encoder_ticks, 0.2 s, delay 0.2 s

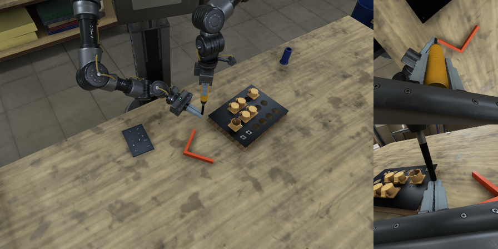R joints 55 15 -121 92 51 -33 -125, 544 62 102, 75 64 -19, 65 -76 0, 1. L joints 110 6 -114 87 -69 21 56, 551 68 265, 0 0 -100, 91 -42 0, 30. Torso joints 771. Base. Camera 1242 -256 1047, -56 21 -80, 31 95 3
2674,2213,674,3090,2625,1667,631,1,3294,2113,755,3035,1258,2282,2682,30,771,0,0,2048

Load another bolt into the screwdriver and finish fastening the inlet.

2672,2213,673,3090,2631,1672,627,0,3296,2113,756,3034,1257,2284,2681,0,771,0,0,2048
